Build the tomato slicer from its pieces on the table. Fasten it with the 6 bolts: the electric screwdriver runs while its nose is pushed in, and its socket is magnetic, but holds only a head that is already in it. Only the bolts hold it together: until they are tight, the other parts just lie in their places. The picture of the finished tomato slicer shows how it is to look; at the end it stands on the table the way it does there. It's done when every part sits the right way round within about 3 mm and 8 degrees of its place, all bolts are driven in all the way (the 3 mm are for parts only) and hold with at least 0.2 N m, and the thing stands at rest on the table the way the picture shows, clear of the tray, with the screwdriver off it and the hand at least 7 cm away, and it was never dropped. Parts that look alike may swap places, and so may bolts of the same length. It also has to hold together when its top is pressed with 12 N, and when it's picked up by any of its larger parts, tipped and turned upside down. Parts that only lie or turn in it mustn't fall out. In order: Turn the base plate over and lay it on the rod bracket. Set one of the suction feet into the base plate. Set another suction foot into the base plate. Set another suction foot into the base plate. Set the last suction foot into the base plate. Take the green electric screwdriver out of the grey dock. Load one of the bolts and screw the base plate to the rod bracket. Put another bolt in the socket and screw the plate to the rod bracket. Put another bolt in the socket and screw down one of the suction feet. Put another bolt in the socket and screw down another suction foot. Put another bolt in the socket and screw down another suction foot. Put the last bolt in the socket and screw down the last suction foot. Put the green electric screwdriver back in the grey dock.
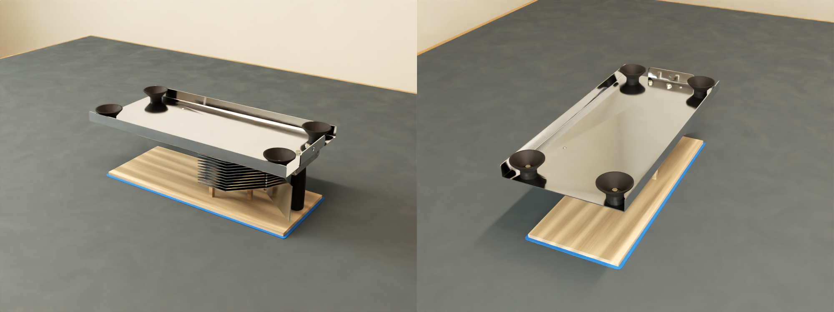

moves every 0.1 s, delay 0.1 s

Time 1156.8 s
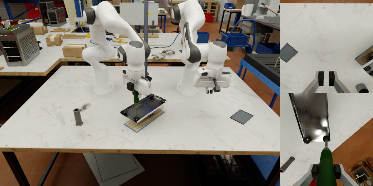C530 R495631475500600501567500425031e438539572 L602635489500600499400500502010e581534596

R498499502
R498499500
R500499497
R502500499
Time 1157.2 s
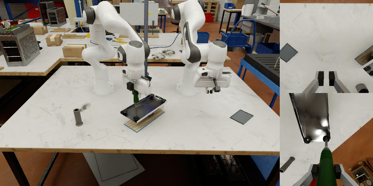C530 R495631475500600500567500425031e438539573 L602635489500600499400500502010e581534596

R501499502
hold
R500499500
R499500499
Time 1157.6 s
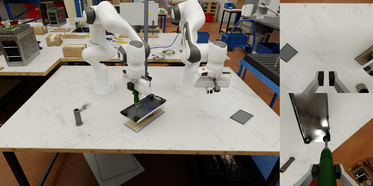C530 R496631475500600500567500425031e438539573 L602635489500600499400500502010e581534596

hold
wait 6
R500500500
hold
hold
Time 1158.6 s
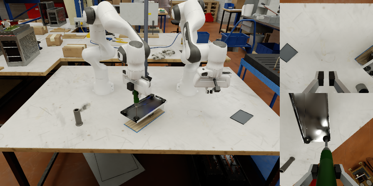C530 R495631475500600500567500425031e438539572 L602635489500600499400500502010e581534596

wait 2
R501500501
hold
R500500501
R500500500
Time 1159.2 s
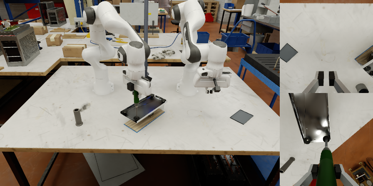C530 R496632475500600500567500425031e438539572 L602635489500600499400500502010e581534596

R500501500
R500501500
R500501500
R500499500
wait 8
R500500499
R500500498
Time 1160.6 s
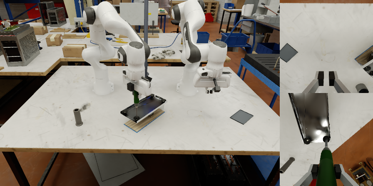C530 R496632476500600500567500425031e438539572 L602635489500600499400500502010e581534596

R500499499
R501499501
R500499502
R498500500
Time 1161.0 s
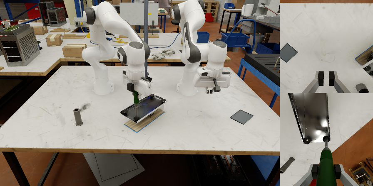C530 R496632475500600501567500425031e438539572 L602635489500600499400500502010e581534596

R499500499
R501500499
R502500501
R500500502
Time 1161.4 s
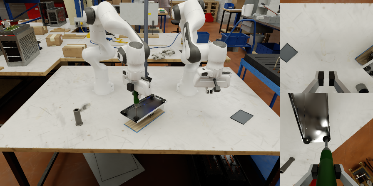C530 R495632475500600500567500425031e438539572 L602635489500600499400500502010e581534596

R499499500
R499499498501500500500
R500499498
R501499500
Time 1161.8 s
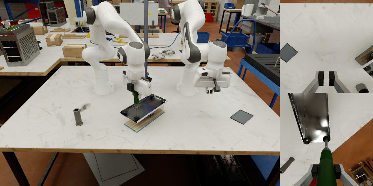C530 R495633475500600501567500425031e438539572 L602635489500600499400500502010e581534596

R501499501
R499499501
hold
hold
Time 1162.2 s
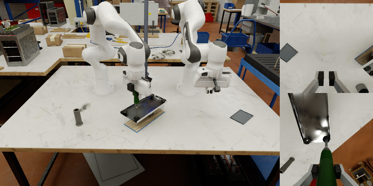C530 R496632475500600500567500425031e438539572 L602635489500600499400500502010e581534596

R501499499
hold
hold
hold
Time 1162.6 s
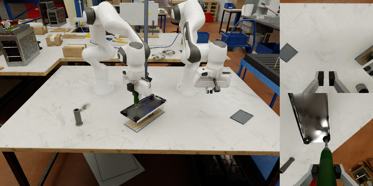C530 R496632475500600501567500425031e438539572 L602635489500600499400500502010e581534596

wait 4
R499499500
hold
R500499501
hold
R502500500
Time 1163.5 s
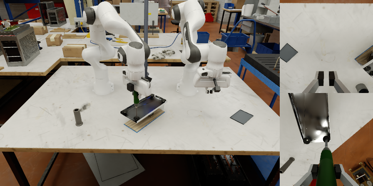C530 R495632475500600501567500425031e438539572 L602635489500600499400500502010e581534596

R501500498
R499500499
hold
R499500501
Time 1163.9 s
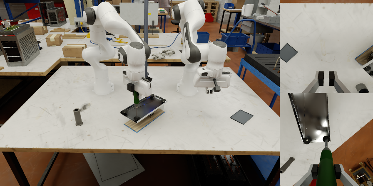C530 R496632475500600501567501425031e438540572 L602635489500600499400500502010e581534596

R501500501
R501500499
hold
R499500500
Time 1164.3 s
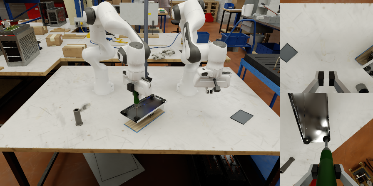C530 R496633475500600501567501425031e438540572 L602635489500600499400500502010e581534596

R499500502
R501500501
R502500500
R501500500
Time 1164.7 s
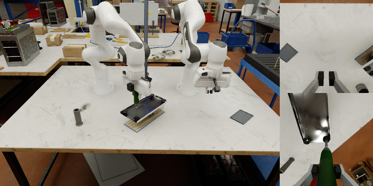C530 R496633475500600500567500425031e438539572 L602635489500600499400500502010e581534596

R499501500
hold
hold
hold
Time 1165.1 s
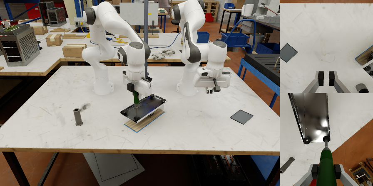C530 R496633475500600501567500425031e438539572 L602635489500600499400500502010e581534596

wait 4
R500502500
R500503500
R500504500
R500504500
R500504500
R500504501
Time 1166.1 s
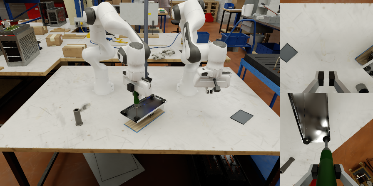C530 R496633475500600501567500425031e438540572 L602635489500600499400500502010e581534596

R500505501
hold
R500505500
hold
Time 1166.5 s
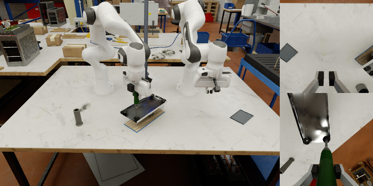C530 R496633475500600500567500425031e438540572 L602635489500600499400500502010e581534596

hold
R500505500
hold
hold
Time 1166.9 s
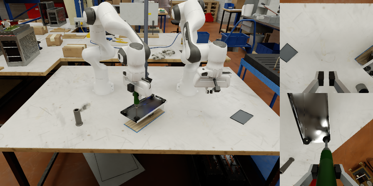C530 R496634475500600501567500425031e438540571 L602635489500600499400500502010e581534596

hold
hold
hold
R500505501
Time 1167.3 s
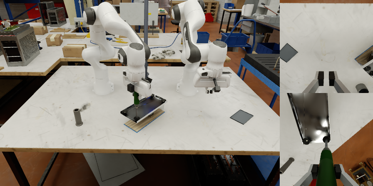C530 R496634475500600501567501425031e438540571 L602635489500600499400500502010e581534596

hold
hold
hold
R500505500
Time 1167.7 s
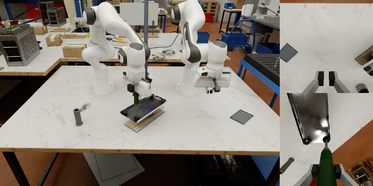C530 R496634475500600500567500425031e438540571 L602635489500600499400500502010e581534596

hold
hold
hold
hold
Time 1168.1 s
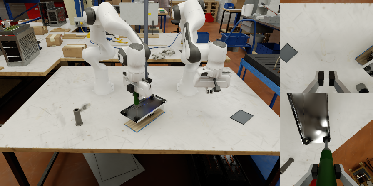C530 R496634475500600501567501425031e439540571 L602635489500600499400500502010e581534596

Re495501496
hold
R499505500
hold
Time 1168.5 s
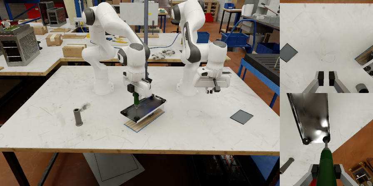C530 R496634475500600501567501425031e437540570 L602635489500600499400500502010e581534596

hold
hold
R500505501
hold
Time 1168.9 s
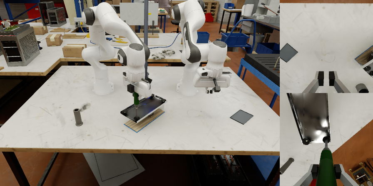C530 R496634475500600501567500426031e437540570 L602635489500600499400500502010e581534596

R500505500
hold
hold
R500505501
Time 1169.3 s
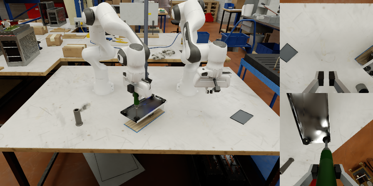C530 R496635475500600501567500425031e437540570 L602635489500600499400500502010e581534596

R500506501
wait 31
R500501500
R500494500
R500488501
R500484501
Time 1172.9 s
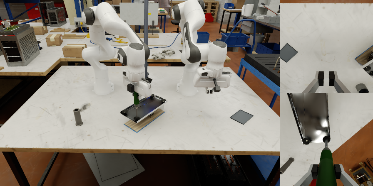C530 R496633475500600501567500425031e437540571 L602635489500600499400500502010e581534596

R493479502500505500500
R480481503500513500500
R465485506500522500500
R454489509500529500500
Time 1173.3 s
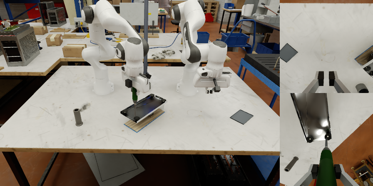C530 R492627476500600500560500420031e435537575 L602635489500600499400500502010e582534596

R448492510500532500500
R447494510501533500500
R447495509501533500500
R448495509500533501500
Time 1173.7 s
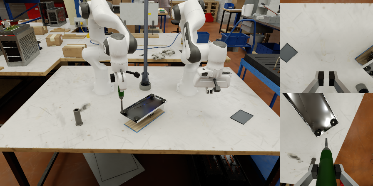C530 R471623480501600500517500402031e429534586 L602635489500600499400500502010e582534596

R449495509500533501500
R449494510500533500500
R448493511501533500500
R447493512501533500500
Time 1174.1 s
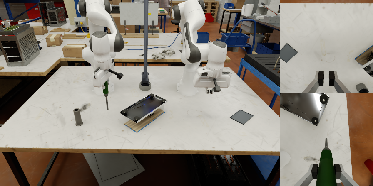C530 R449621484501600500467500405031e425532596 L602635489500600499400500502010e582534596

R447494511500533501500
R447494509500533501500
R447493508500533500500
R446493508500533500500
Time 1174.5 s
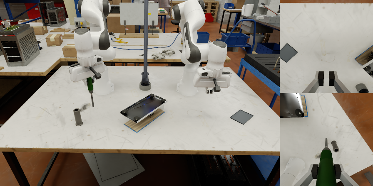C530 R426619489501600500426500433031e422532604 L602635489500600499400500502010e582534596

R449495508500531500500
R454500508501528501500
R467509506501520501500
R484520502500510500500
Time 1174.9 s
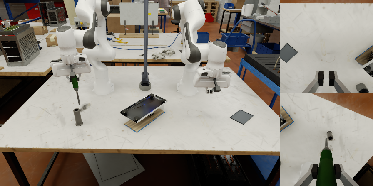C530 R405617493501600500403501474031e422532607 L602635489500600499400500502010e582534596

R496523500500503500500
R500518500
R500510500
R500507500
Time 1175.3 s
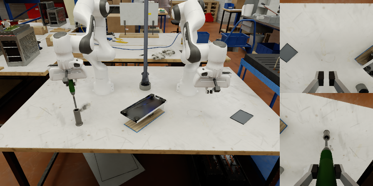C530 R400625494501600500401501484031e421532604 L602635489500600499400500502010e581534596

R500505500
R500505500
R501507500
R501511500
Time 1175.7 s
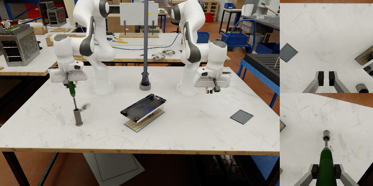C530 R400628494501600500401501483031e421532603 L602635489500600499400500502010e581534596

R500520500
R500531500
R500537501
R500536501
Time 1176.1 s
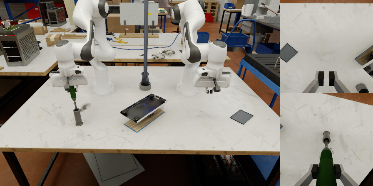C530 R400637493501600500401501483031e420532598 L602635489500600499400500502010e581534596

R499530501
R500521501
R500512500
R500507500
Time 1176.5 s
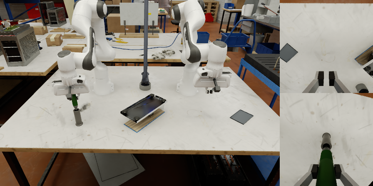C530 R400650494501600500401501483031e419533590 L602635489500600499400500502010e581534596

R500504500
R500503500
R500502499
R501502500
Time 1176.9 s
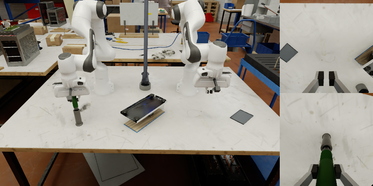C530 R400652494501600500401501483031e419533588 L602635489500600499400500502010e582534596

R501502500
R501502500
R500502500
R500501500
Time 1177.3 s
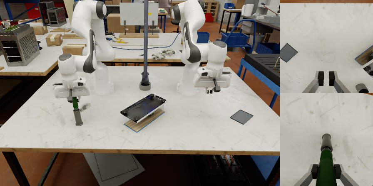C530 R400654494501600500401501483031e419533587 L602635489500600499400500502010e582534596

R500502500
R500502500
hold
R500500500
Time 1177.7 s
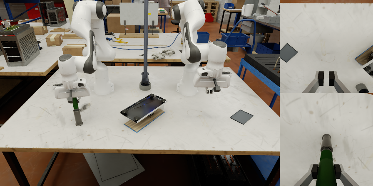C530 R400655494501600500401501483031e418533586 L602635489500600499400500502010e582534596

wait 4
R500500500500500500525
hold
hold
hold
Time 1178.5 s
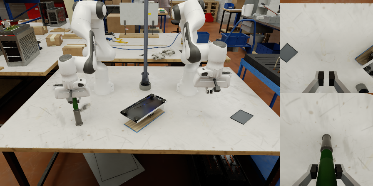C530 R400655494500600499401500483042e418533586 L602635489500600499400500502010e582534596

hold
hold
R500498500
R501492501
R501483501
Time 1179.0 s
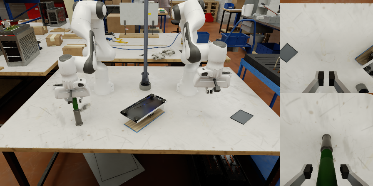C530 R400655494501600500401500483056e418533586 L602635489500600499400500502010e582534596

R501472501
R500465501
R499461500
R499465500501500500500
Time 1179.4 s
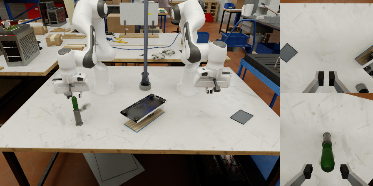C530 R401644494500600499401500483056e420532594 L602635489500600499400500502010e582534596

R499474499
R499485500
R499494500
hold
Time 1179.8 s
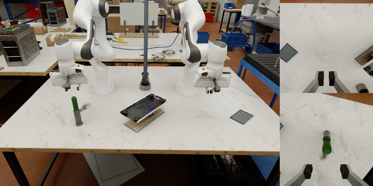C530 R400633494500600500401500483056e420532601 L602635489500600499400500502010e582534596

hold
hold
hold
hold
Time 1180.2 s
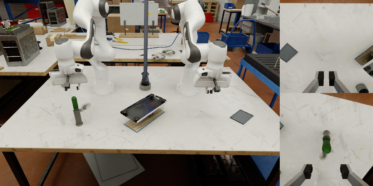C530 R400632494501600500401500483056e420532601 L602635489500600499400500502010e582534596

hold
hold
hold
hold
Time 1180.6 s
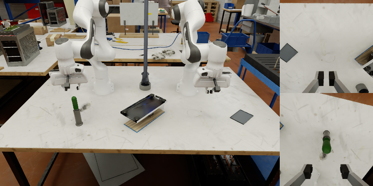C530 R400632494500600500401500483056e420532601 L602635489500600499400500502010e582534596

hold
hold
hold
hold
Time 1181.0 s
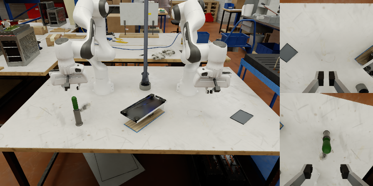C530 R400632494500600500401500483056e420532601 L602635489500600499400500502010e582534596

done
